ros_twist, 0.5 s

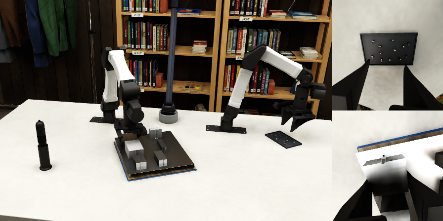R 317 -137 47, -3 -1 -100, -43 90 0, 74. L 124 577 72, 4 -2 -100, -93 -36 -3, 75. Camera 1689 208 791, -91 -12 -40, -14 99 2

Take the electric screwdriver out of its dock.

right_twist: {linear: {x: 0.002, y: 0.000, z: 0.000}, angular: {x: 0.00, y: 0.00, z: -0.01}}
right_gripper: {position: 0.075}
left_twist: {linear: {x: 0.000, y: 0.000, z: 0.000}, angular: {x: 0.00, y: 0.00, z: 0.00}}
left_gripper: {position: 0.075}
